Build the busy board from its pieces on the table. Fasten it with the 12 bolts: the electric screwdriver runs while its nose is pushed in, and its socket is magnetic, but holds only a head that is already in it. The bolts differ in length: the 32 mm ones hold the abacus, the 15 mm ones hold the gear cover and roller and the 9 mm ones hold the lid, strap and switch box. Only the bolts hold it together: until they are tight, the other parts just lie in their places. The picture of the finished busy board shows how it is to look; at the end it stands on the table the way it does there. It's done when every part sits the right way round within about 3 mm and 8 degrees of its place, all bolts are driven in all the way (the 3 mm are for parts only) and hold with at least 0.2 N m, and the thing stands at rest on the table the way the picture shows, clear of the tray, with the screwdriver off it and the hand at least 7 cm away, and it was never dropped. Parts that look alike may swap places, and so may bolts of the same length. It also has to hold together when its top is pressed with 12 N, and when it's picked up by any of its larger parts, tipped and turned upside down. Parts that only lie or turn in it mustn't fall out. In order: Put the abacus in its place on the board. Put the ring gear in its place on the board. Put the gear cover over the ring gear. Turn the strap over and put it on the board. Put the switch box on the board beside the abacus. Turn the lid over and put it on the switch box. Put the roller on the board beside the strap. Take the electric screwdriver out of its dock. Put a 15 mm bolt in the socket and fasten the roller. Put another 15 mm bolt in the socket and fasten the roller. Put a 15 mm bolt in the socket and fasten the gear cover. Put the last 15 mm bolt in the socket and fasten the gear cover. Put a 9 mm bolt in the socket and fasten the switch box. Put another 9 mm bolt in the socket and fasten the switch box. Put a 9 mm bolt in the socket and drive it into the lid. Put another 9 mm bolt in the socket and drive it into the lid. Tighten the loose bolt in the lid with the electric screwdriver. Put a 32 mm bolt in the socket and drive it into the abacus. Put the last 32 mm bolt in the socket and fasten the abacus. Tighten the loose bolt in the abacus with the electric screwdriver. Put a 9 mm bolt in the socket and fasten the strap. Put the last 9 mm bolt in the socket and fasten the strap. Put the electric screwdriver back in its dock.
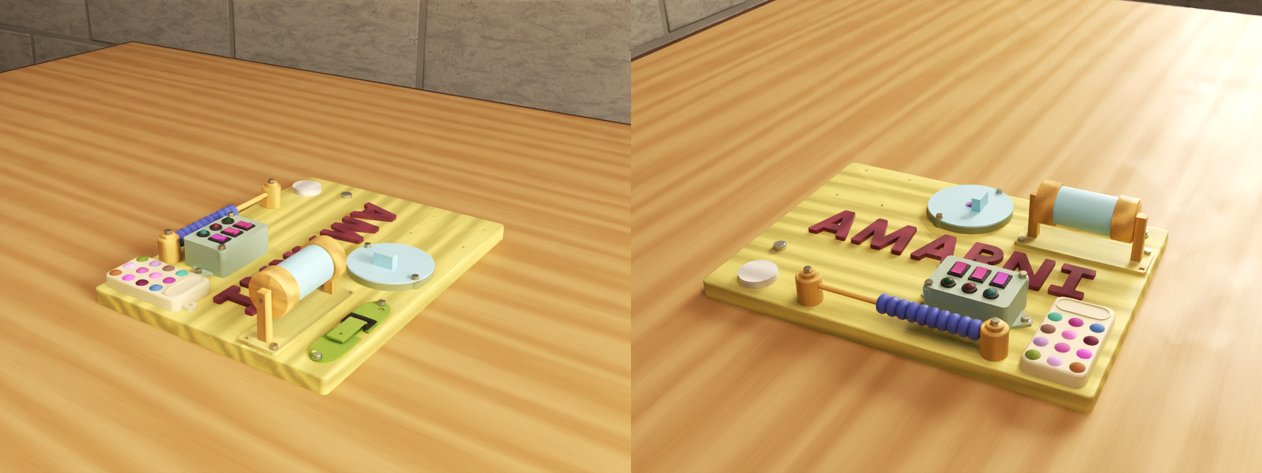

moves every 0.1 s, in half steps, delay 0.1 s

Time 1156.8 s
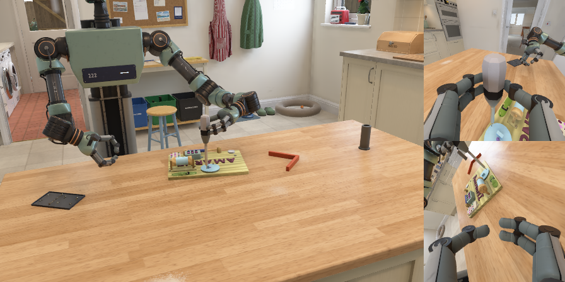C520 R407631569577557528481562424014t500484629i512515631m488515631e338617628 L491611576426524437435502576027t500521644i512477646m488477646e492599680

hold
hold
hold
hold
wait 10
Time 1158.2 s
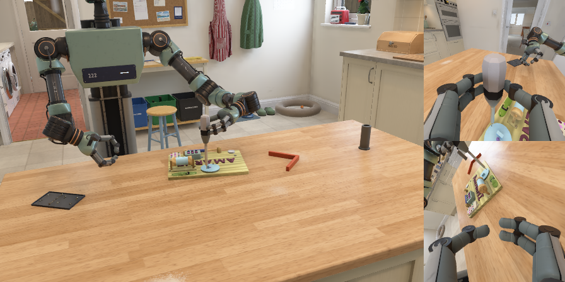C520 R407631569577557528481562424014t500484629i512515631m488515631e338617628 L491611576426524437435502576027t500521644i512477646m488477646e492599680

hold
hold
hold
hold
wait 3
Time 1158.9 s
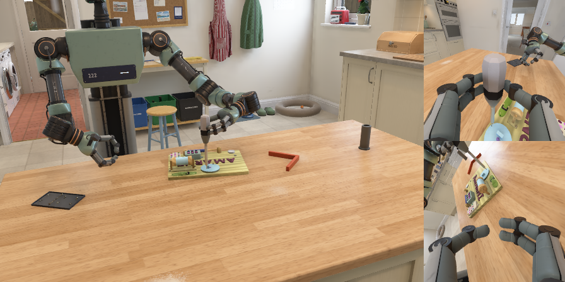C520 R407631569577557528481562424014t500484629i512515631m488515631e338617628 L491611576426524437435502576027t500521644i512477646m488477646e492599680

hold
hold
hold
hold
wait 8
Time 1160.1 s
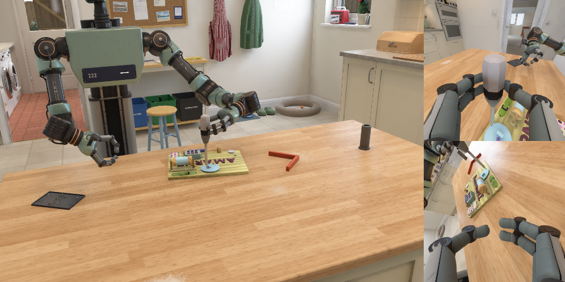C520 R407631569577557528481562424014t500484629i512515631m488515631e338617628 L491611576426524437435502576027t500521644i512477646m488477646e492599680

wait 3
L499498502
hold
L499500502
L498500501
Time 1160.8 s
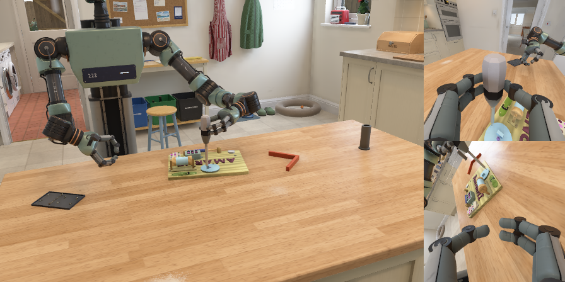C520 R407631569577557528481562424014t500484629i512515631m488515631e338617628 L491611576426524437435502576027t500521644i512477646m488477646e492599679

hold
L498498501
L498500501
L498500501
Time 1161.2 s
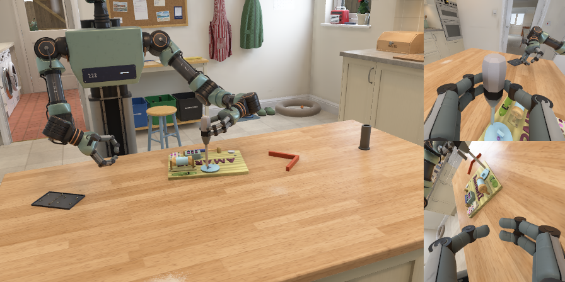C520 R407631569577557528481562424014t500484629i512515631m488515631e338617628 L491612576426524437435502576027t500521644i512477646m488477646e492599679

L498500501
hold
L495500503
L497500503
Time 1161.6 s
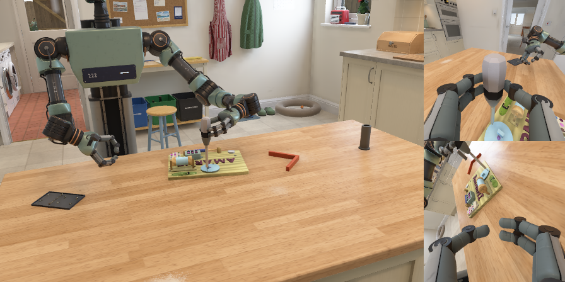C520 R407631569577557528481562424014t500484629i512515631m488515631e338617628 L491613576426524437435502576027t500521644i512477646m488477646e492600679

L498500501
hold
hold
L497496503
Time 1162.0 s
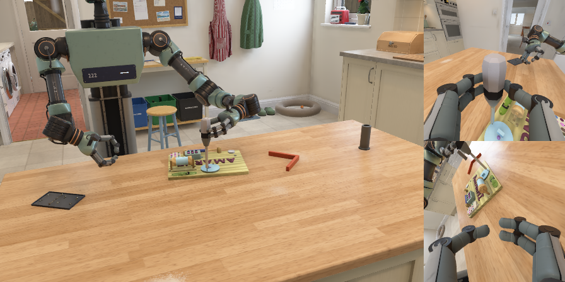C520 R407631569577557528481562424014t500484629i512515631m488515631e338617628 L491613576426524437435502576027t500521644i512477646m488477646e491600679

L495496503
L495496503
hold
L497498503
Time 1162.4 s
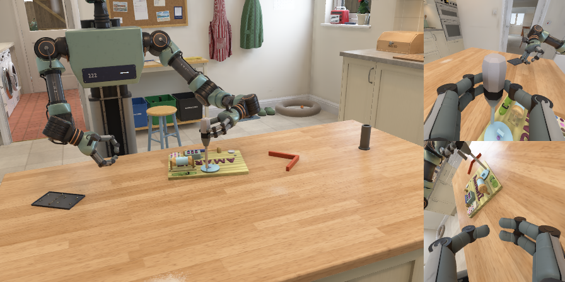C520 R407631569577557528481562424014t500484629i512515631m488515631e338617628 L491613576426524437435502576027t500521644i512477646m488477646e491600679

L497500503
L498500501
hold
L500496500
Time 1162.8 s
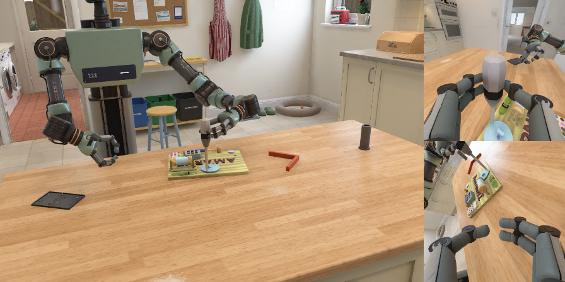C520 R407631569577557528481562424014t500484629i512515631m488515631e338617628 L491614576426524437435502576027t500521644i512477646m488477646e491600679

hold
L500498500
hold
hold
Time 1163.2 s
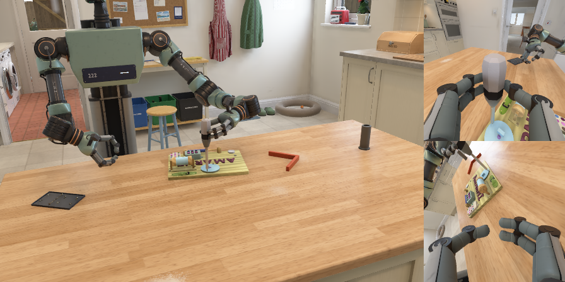C520 R407631569577557528481562424014t500484629i512515631m488515631e338617628 L492614576426524437435502576027t500521644i512477646m488477646e491600679

L495498503
L495500503
L498502501
L498504501
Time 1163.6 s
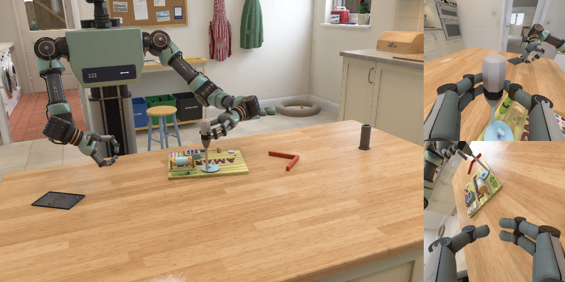C520 R407631569577557528481562424014t500484629i512515631m488515631e338617628 L491615576426524437435502576027t500521644i512477646m488477646e491600679

L498502501
L498496501
hold
hold
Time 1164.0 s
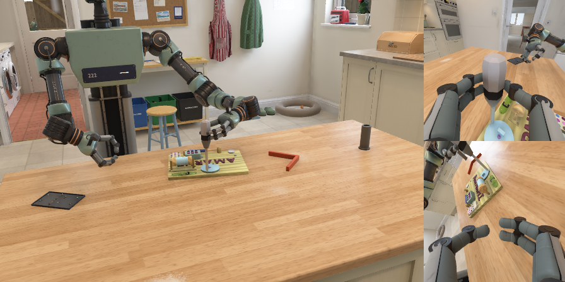C520 R407631570577557528481562424014t500484629i512515631m488515631e338617628 L491615576426524437435502576027t500521644i512477646m488477646e491600678

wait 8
L498500501
L498502501
L497504503
L498506501
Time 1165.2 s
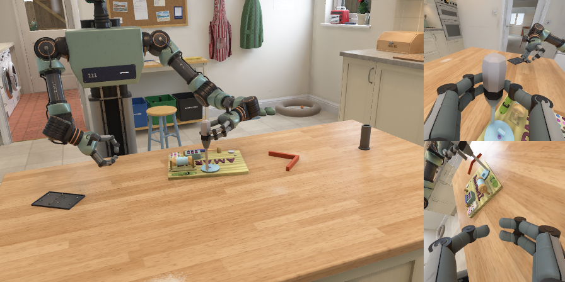C520 R407631570577557528481562424014t500484629i512515631m488515631e338617628 L491616576426523437435502576027t500521644i512477646m488477646e491600678

hold
L499506502
hold
hold
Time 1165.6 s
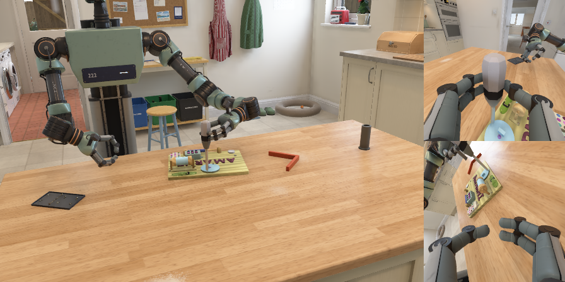C520 R407631570577557528481562424014t500484629i512515631m488515631e338617628 L491616576426523436435502576027t500521644i512477646m488477646e491600678

L498506501
hold
hold
hold
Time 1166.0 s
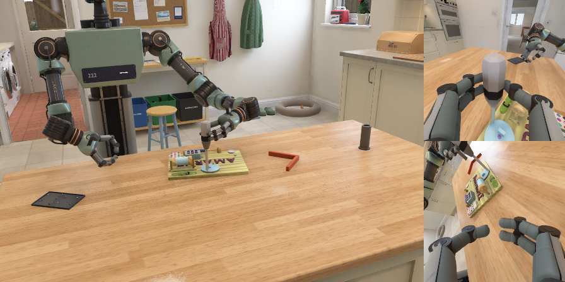C520 R407631570577557528481562424014t500484629i512515631m488515631e338617628 L491616576426523436435502576027t500521644i512477646m488477646e490600678

L498506501
hold
hold
hold
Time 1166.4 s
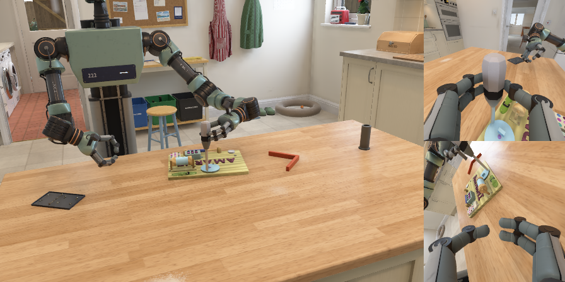C520 R407631570577557528481562424014t500484629i512515631m488515631e338617628 L491616576426523436435502576027t500521644i512477646m488477646e490600678

L499506502
hold
L497506503
hold
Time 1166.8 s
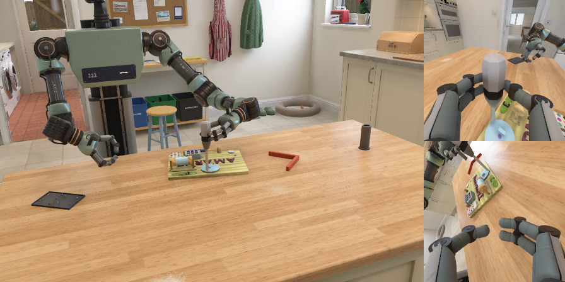C520 R407631570577557528481562424014t500484629i512515631m488515631e338617628 L491617576426523436435502576027t500521644i512477646m488477646e490600678

L498506501
hold
L498508501
hold
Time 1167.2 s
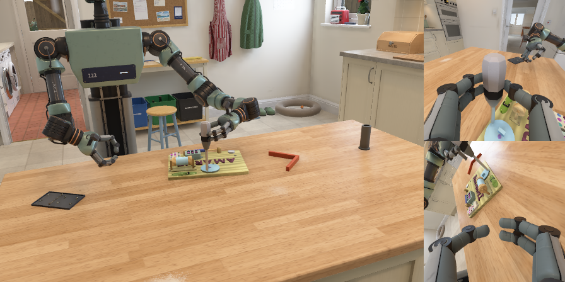C520 R407631570577557528481562424014t500484629i512515631m488515631e338617628 L491617576426523436435502576027t500521644i512477646m488477646e490600678

hold
hold
hold
hold
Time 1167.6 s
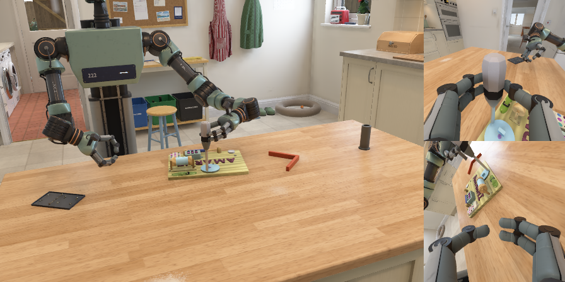C520 R407631570577557528481562424014t500484629i512515631m488515631e338617628 L491617576426523436435502576027t500521644i512477646m488477646e490600678

hold
hold
hold
L499508502
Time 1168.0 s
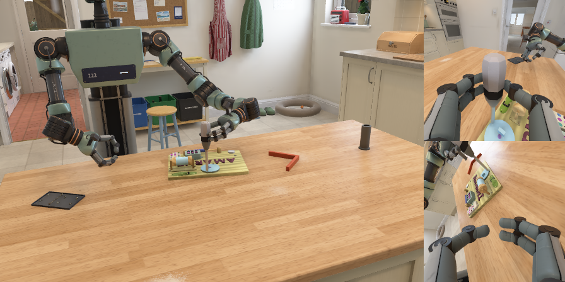C520 R407631570577557528481562424014t500484629i512515631m488515631e338617628 L491617576426523436435502576027t500521644i512477646m488477646e490601678

hold
L498506501
hold
hold
